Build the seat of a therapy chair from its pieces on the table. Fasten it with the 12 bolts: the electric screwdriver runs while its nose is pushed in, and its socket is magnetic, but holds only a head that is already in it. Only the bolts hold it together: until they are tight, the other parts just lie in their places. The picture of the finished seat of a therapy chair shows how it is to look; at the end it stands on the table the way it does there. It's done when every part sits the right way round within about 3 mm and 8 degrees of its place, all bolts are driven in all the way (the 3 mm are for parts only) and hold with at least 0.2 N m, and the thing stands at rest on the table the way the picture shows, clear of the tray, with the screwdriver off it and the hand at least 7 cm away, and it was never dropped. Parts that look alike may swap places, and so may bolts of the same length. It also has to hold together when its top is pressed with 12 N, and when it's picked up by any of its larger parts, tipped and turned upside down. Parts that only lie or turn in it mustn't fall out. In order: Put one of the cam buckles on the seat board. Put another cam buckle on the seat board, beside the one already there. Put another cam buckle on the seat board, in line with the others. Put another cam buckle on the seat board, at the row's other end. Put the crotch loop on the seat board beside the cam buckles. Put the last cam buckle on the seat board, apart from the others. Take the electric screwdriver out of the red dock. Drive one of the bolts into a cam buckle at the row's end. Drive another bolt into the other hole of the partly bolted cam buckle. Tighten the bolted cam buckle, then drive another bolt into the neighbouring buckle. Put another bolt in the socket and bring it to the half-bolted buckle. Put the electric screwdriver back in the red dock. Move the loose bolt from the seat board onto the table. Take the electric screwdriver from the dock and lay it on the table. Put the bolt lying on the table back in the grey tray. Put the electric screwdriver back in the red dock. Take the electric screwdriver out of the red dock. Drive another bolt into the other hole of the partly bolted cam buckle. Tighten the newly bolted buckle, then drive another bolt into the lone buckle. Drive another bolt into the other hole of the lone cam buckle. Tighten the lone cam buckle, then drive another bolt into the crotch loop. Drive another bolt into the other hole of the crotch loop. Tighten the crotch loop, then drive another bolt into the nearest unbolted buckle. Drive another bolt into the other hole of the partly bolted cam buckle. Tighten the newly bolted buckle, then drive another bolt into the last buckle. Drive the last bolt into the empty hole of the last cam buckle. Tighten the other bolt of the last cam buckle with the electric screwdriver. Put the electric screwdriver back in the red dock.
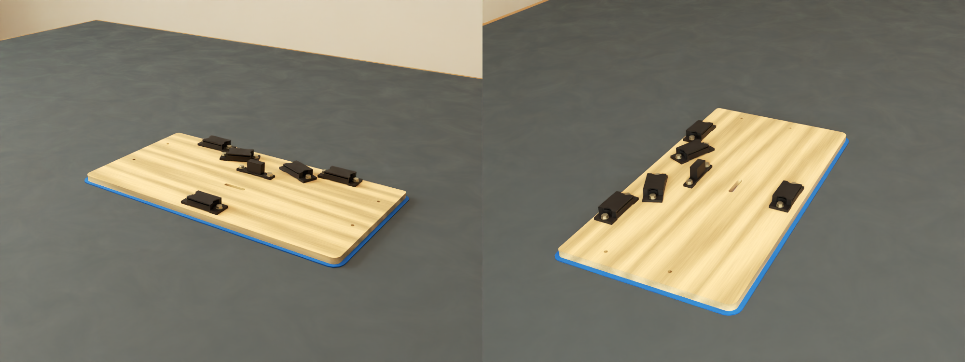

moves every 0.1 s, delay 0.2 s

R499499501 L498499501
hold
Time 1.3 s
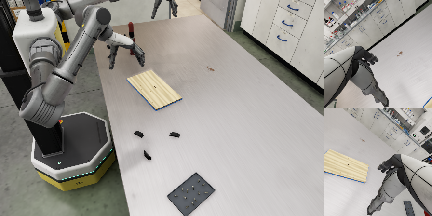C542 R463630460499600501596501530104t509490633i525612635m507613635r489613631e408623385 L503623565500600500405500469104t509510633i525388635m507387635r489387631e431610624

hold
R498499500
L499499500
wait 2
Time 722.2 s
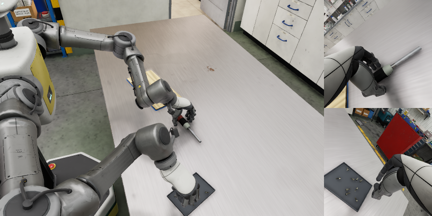C542 R517677342500600501573501432000t518539622i519563624m507547580r489543571e441607292 L524694439500600499411500454056t513485634i525413635m506413635r489413631e455633505

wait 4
Lt500497500i500501500m500501500r500501500
Lt501494500i500505500m500505500r500505500
hold
Lt501495500i500505500m500505500r500505500
Lt501496500i500505500m500505500r500505500
Li500505500m500505500r500505500
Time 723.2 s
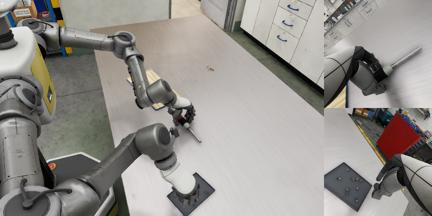C542 R517677342500600501573501432000t518539622i519563624m507547580r489543571e441607292 L524694440500600499411500453045t514480634i525418635m506418635r489418631e455633505

Lt500497500i500505500m500505500r500505500
Lt500497500i500504500m500505500r500505500
Lt501497500i500504500m500505500r500505500
Lt501496500i500504500m500505500r500505500
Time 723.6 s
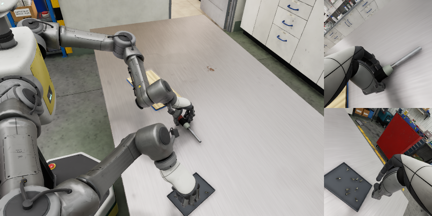C542 R517677342500600501573501432000t518539622i519563624m507547580r489543571e441607292 L524694439500600499411500453035t514476634i525424635m506424635r489424631e455633505

Li500504500m500505500r500505500
Lt501496500i500505500m500502500r500505500
Lt501496500i500499500m500499500r500505500
Li500499500r500499500
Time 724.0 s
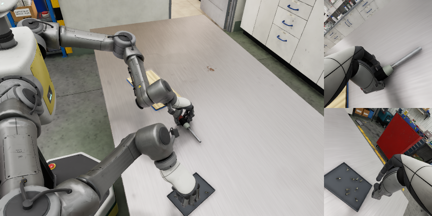C542 R518678342500600501573501432000t518539622i519563624m507547580r489543571e441607292 L524694440500600499411500453027t515472634i525428635m506429636r489430631e455633505

Lt500497499i499504499m500502499r500502499
Lt501484495i499512497m500507498r500504499
Lt503473490i498518495m500510497r500505499
Lt503468488i498519494m500510497r500505499
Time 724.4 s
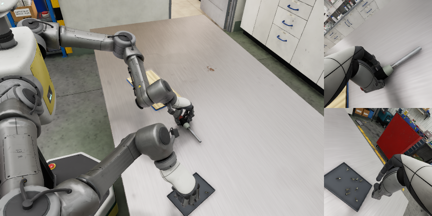C542 R517677342500600501573501432000t518539622i519563624m507547580r489543571e441607292 L524694440500600499411500454024t515470634i525429635m506429635r489430631e455633505

Lt503469488r500505498
Lt503469488
Lt503469488
Lt503469488
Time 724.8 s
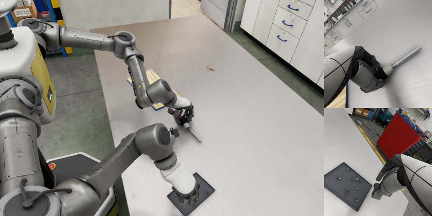C542 R517677342500600501573501432000t518539622i519563624m507547580r489543571e441607292 L524694440500600499411500454022t515468633i525430635m506430635r489431631e455633505

Lt503469488
Lt503469488
Lt503469488
Lt503469488
Lt503469488
Lt503469488
Lt503469488
Lt503469488
L499496500t503469488
L499492500t503469488
L499486501t503469488r500504499
L499480501t503469488
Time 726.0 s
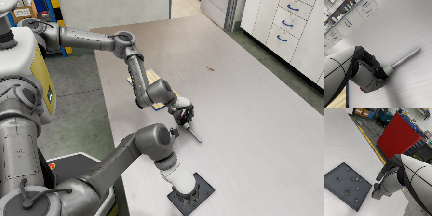C542 R518678342500600501573501432000t518539622i519563624m507547580r489543571e441607292 L524693439500600499411500453022t515469634i525430635m506430635r489431631e456633505

L499476501t503469488e503485500
L499476501t502469488
L499482501t502469488
L498489501t502469488
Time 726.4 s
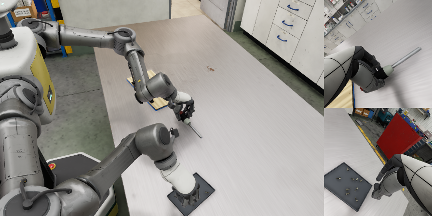C542 R517678342500600501573501432000t518539622i519563624m507547580r489543571e441607292 L524685440500600499411500453022t515469634i525430635m506430635r489431631e456627506

L499494500t502469488
L499497500t502469488
Lt502469488
Lt502469488
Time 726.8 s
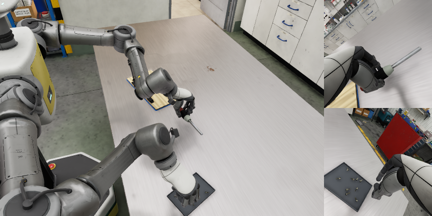C542 R518678342500600501573501432000t518539622i519563624m507547580r489543571e441607292 L524682439500600499411500454022t515469634i525430635m506430635r489431631e457626506

Lt502469488
Lt502469488
Lt502469488
Lt502469488
Lt502469488
Lt502469488
Lt502469488
Lt502469488
Lt502469488
Lt502469488
Lt502469488
Lt502469488m500510496
Lt502469488
Lt502469488
Lt502469488
Lt502469488
Lt502469488
Lt502469488
Lt502469488
Lt502469488
Lt502469488
Lt502469488
Lt502469488
Lt502469488
Lt501469488
Lt501469488
Lt501469488
Lt501469488
Lt501469488
Lt501469488
Lt501469488
Lt501469488
Lt501469488
Lt501469488
Lt501469488
Lt501469488
Lt501469488
Lt501469488
Lt501469488m499510496
Lt501469488
Lt501469488
Lt501469488
Lt501469488
Lt501469488
Lt501469488
Lt501469488
Lt501469488
Lt501469488
Lt501469488
Lt501469488
Lt501469488
Lt501469488
Lt500469488
Lt500469488
Lt500469488
Lt500469488
Lt500469488
Lt500470488
Lt500470488
Lt500469488
Lt500470488i498519493
Lt500470488
L499494501t500470488
L499489500t500470488
L499483500t500470488
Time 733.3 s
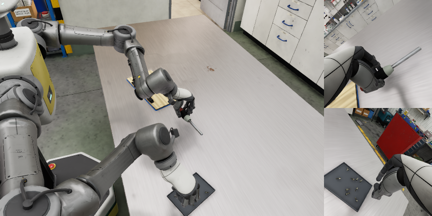C542 R518678342500600501573501432000t518539622i519563624m507547580r489543571e441607292 L524682439500600499411500454022t515469634i525430635m506431635r489431631e457626507

L498479501t500470488
L498476501t500470488
L499474501t500470488e502484498
L499474501t500470488
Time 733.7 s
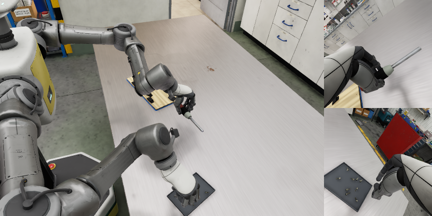C542 R518678342500600501573501432000t518539622i519563624m507547580r489543571e441607292 L524675440500600499411500453022t515469634i525430635m506431635r489431631e457622507

L499474501t500470488
L499474501t500470488
L498474501t499470488
L497475504500501500500t499470488
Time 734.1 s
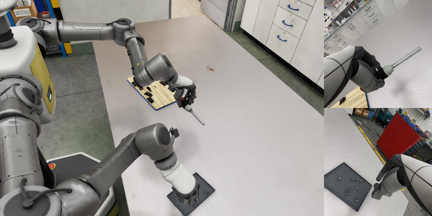C542 R518678342500600501573501432000t518539622i519563624m507547580r489543571e441607292 L524664440500600499411500454022t515469634i525430635m506431635r489431631e457615507

L495476511501503500500t499470488e498485510
L490478523502507501500t499470488
L484480534502510501500t499470488
L481483541504512502500t499470488
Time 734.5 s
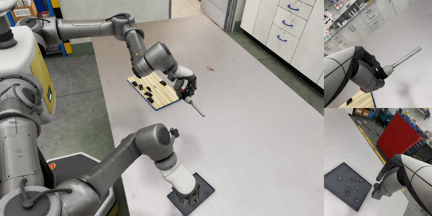C542 R518678342500600502573501432000t518539622i519563624m507547580r489543571e442606292 L523654443500600500410500457022t515469634i525430635m506431635r489431631e456609513

L479485543506513502500t499470488e483487542
L479486542509513503500t499470488
L479487541512512504500t499470488
L479487541513509504500t499470488
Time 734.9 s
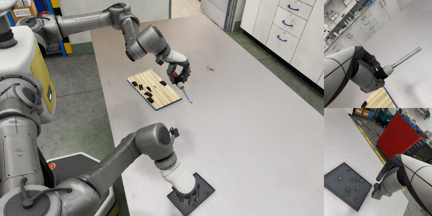C542 R517678342500600502573501432000t518539622i519563624m507547580r489543571e441607292 L515648461499600508403501474022t515469633i525430635m506431635r489431631e449604532

L479488543513506503500t499470489e483482525
L481487544514503503500t499470489
L484486544514501503500t499470488
L489488544514500503500t499470488
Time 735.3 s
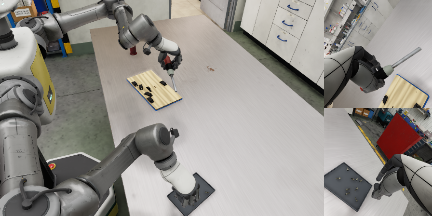C542 R518677342500600501573501432000t518539622i519563624m507547580r489543571e441606292 L506643480497596527401501486022t515469634i525430635m506431635r489431631e441597544

L493490546515500503500t499470488
L493491548515500502500t499470488
L492492548514500502500t499470488e482489516
L490494548514500502500t499470488
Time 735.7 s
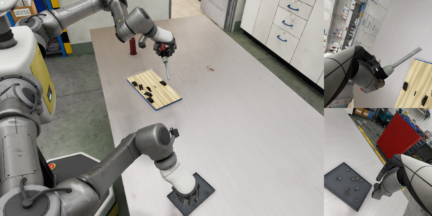C542 R518678342500600502573501432000t518539622i519563624m507547580r489543571e441607292 L502638500494588547401500487022t515469634i525430635m506431635r489431631e434592552

L489494548514500502500t499470488
L488494547513499502500t498470489
L486495546513499502500t498470489e479495517
L484496545513500502500t498470489
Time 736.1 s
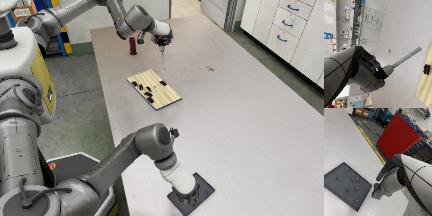C542 R517677342500600501573501432000t518539622i519563624m507547580r489543571e441607292 L498635522492576565401500487022t515469634i525430635m506431635r489431631e424589560

L482496544513500502500t498470488
L480496544513500502500t498470488r500503499
L478496545513500501500t498470488e472497517
L477497546513500501500t498470488
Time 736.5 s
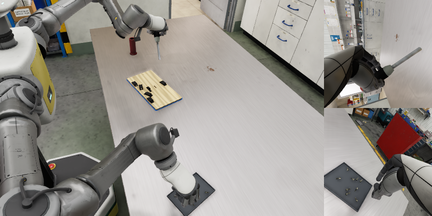C542 R517677342500600502573501432000t518539622i519563624m507547580r489543571e441607292 L491633542490562578401500487022t515469634i525431635m506431635r489431631e413588568

L476498545513500502500t498470489
L473500544513499502500t498470489
L471500542513499502500t498470489e467502514
L468501541514500502500t498470489
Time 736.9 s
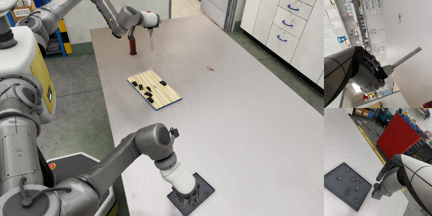C542 R517677342500600501573501432000t518539622i519563624m507547580r489543571e441607292 L481631562489545589401500487022t515469634i525430635m506431635r489431631e399588576

L468501540514500502500t498470488
L468502540514499502500t498470488
L468502540514499502500t498470488e466503508
L470503539514500502500t498470489
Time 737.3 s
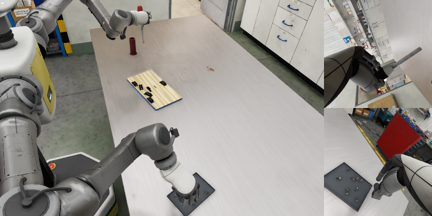C542 R517677342500600501573501432000t518539622i519563624m507547580r489543571e441607292 L468631581488525596401500487022t515469634i525431635m506431635r489431631e382590581

L473504535513500502500t498470489
L479503528510500501500t498470489
L486500519507500501500t498470489
L493499509504499501500t498470489
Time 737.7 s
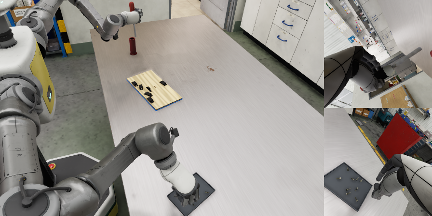C542 R517677342500600501573501432000t518539622i519563624m507547580r489543571e441607292 L456632597487505599401500487022t515469634i525431635m506431635r489431631e368592583

L498499503t498470489
Lt497470489
L499499499t497470489
Lt497470489
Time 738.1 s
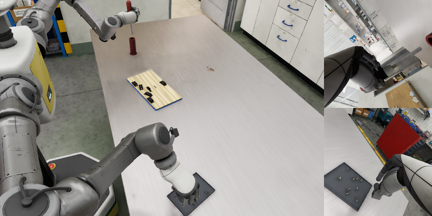C542 R517677342500600501573501432000t518539622i519563624m507547580r489543571e441607292 L454632601486500599401500486022t515469634i525431635m506431635r489431631e367592583

Lt497470488
Lt497470488
Lt497470489
Lt497470489
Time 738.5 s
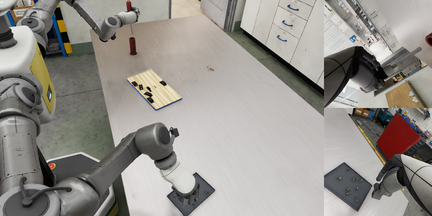C542 R517677342500600501573501432000t518539622i519563624m507547580r489543571e441607292 L453632601486500599401500486022t515469634i525431635m506431635r489431631e367592583

Lt497470489
Lt497470489
Lt497470489
Lt497470489
Lt497470489
Lt497470489
Lt497470489
Lt497470489
Lt497470489
Lt497470489
Lt497470489
Lt497470489
Lt497470489
Lt497470489
Lt496470489
Lt496470489
Lt496470489
Lt496470489
Lt496470489
Lt496470489
Lt496470489
Lt496470489
Lt496470489
Lt496470489
Lt496470489
Lt496470489
Lt496470489
Lt496470489
Lt496470489
Lt496470489
Lt496470489
Lt496470489
Lt496470489
Lt496470489
Lt496470489
Lt495470489
Lt495470489
Lt495470489
Lt495470489
Lt495470489
Lt495470489
Lt495470489
Lt495470489
Lt495470489
Lt495470489
Lt495470489
Lt495470489
Lt495470489
Lt495470488
Lt495470488i499518494
Lt495470489
Lt495470489
Lt495470488i497516494
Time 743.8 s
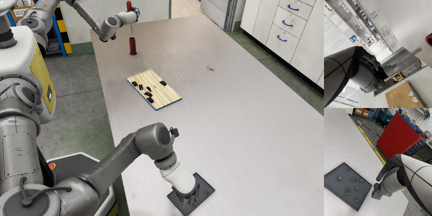C542 R517677342500600501573501432000t518539622i519563624m507547580r489543571e441607292 L453632601486500599401500486022t515469634i526431635m506431635r489431631e367592583

Lt495470488
Lt495470488
Lt495470488i497517494
Lt495470489
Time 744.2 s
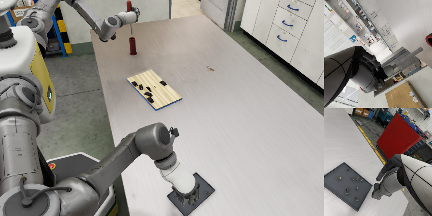C542 R517677342500600501573501432000t518539622i519563624m507547580r489543571e441607292 L453632601486500599401500486022t515469634i526431635m506431635r489431631e367592583

L498500499t495470489
L497502498t495470489
L496503498500501501500t495470489
L496504498500500502500t495470489
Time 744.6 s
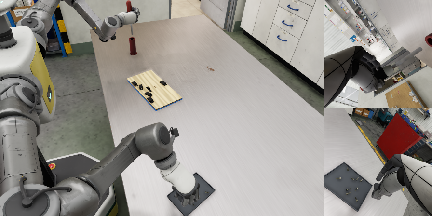C542 R517677342500600501573501432000t518539622i519563624m507547580r489543571e441607292 L453633600486500599401500486022t515469634i525431635m506431635r489431631e367592584

L497505499t495470489
L498506499t495470488r500503500
L499508500t495470488
L499511500t495470489e507502500
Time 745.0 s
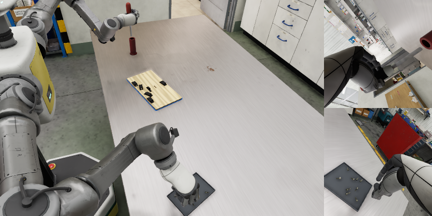C542 R517677342500600501573501432000t518539622i519563624m507547580r489543571e441607292 L452636600486500599401498486022t515469634i525431635m506431635r489431631e367593584

L499514499t495470489r500504499
L499515499t495470489r500505499
L499516499t495470489
L499516500t495470489
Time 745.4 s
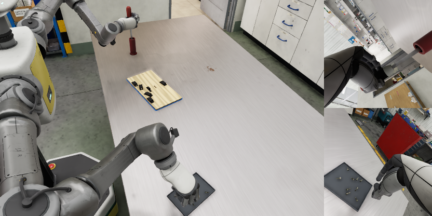C542 R517677342500600501573501432000t518539622i519563624m507547580r489543571e441607292 L452642600486500599401498486022t515469634i525431635m506431635r489431632e370595584

L499515500t495470488
L499513499t495470488
L498509499t495470488
L499505499t494470489
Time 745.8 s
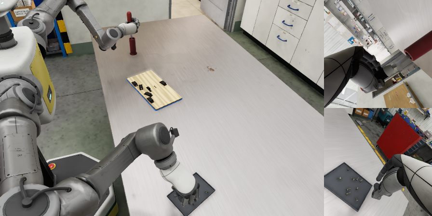C542 R517677342500600501573501432000t518539622i519563624m507547580r489543571e441607292 L452649600486500599401498486022t515469634i525431635m506431635r489431632e373599584

L499502500t494470489r500505499
L499500500t494470489
Lt494470489
Lt494470488r500506498
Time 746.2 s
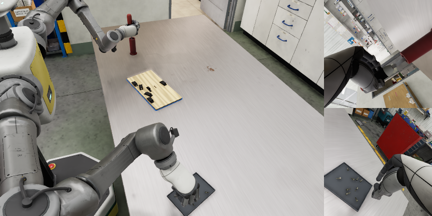C542 R517677342500600501573501432000t518539622i519563624m507547580r489543571e441607292 L452651600486500599401498486022t515469634i525431635m506431635r489432632e374600584

Lt494470488m500509496
Lt494470488
Lt494470488r500505499
Lt494470488
Lt494470488
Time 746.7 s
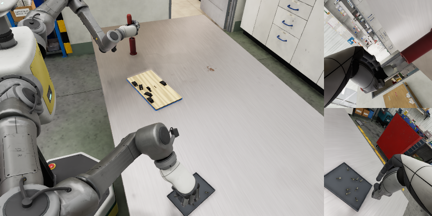C542 R517677342500600501573501432000t518539622i519563624m507547580r489543571e441607292 L452651600486500599401498486022t515469633i525431635m506431635r489432632e374600584

Lt494470489r500506498
Lt494470489
Lt494470489
Lt494470489
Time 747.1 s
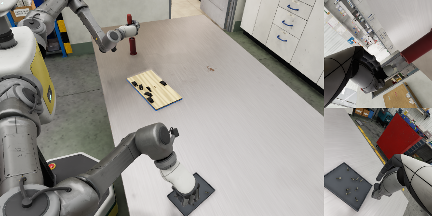C542 R517677342500600501573501432000t518539622i519563624m507547580r489543571e441607292 L452651600486500599401498486022t515469633i525431635m506431635r489432632e374600584

Lt494470489
Lt494470489
Lt494470489
Lt494470489
Lt494470489
Lt494470489
Lt494470489
Lt494470489
Lt494470489
Lt494470489
Lt494470489
Lt494470489
Lt494470489
Lt494470489
Lt494470489
Lt494470489
Lt494470489
Lt494470489
Lt494470489
Lt494470489
Lt494470489m500508497
Lt494470489
Lt494470489
Lt494470489
Lt494470489
Lt494470489
Lt494470489
Lt494470489
Lt494470489r500506498
Lt494470489
Lt494470489
Lt494470489
Lt494470489
Lt494470489
Lt494470489
Lt494470489
Lt494470489
Lt494470489
Lt494470489
Lt494470489
Lt494470489
Lt494470489
Lt494470489
Lt494470489
Lt494470489
Lt494470489
Lt494470489
L499500500t494470489r500507497
L500502499t494470489
L500505499t494470489r500506498
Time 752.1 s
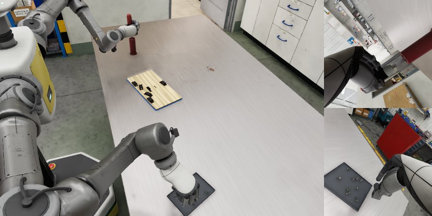C542 R517677342500600501573501432000t518539622i519563624m507547580r489543571e441607292 L452651600486500599401498486022t515469634i525431635m506431635r489432632e374600584

L500509500t494470489r500505498
L500511500t494470489e509504499
L500513500t494470489
L500513500t494470489
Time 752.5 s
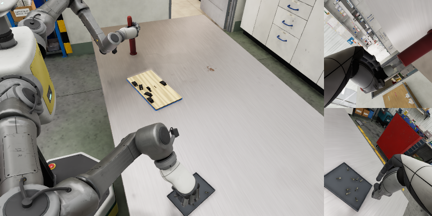C542 R517677342500600501573501432000t518539622i519563624m507547580r489543571e441607292 L453655600486500599401498486022t515469634i525431635m506431635r489432631e376602584

L499512500t494470489
L499509499t494470489
L499507499t494470489
L499505500t494470489
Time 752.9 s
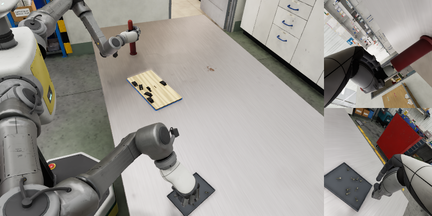C542 R517677342500600501573501432000t518539622i519563624m507547580r489543571e441607292 L453661600486500599401498486022t515469634i525431635m506431635r489432631e379605584

L499504500t494470489
L499503499t494470489
L499503499t494470489
Lt494470489
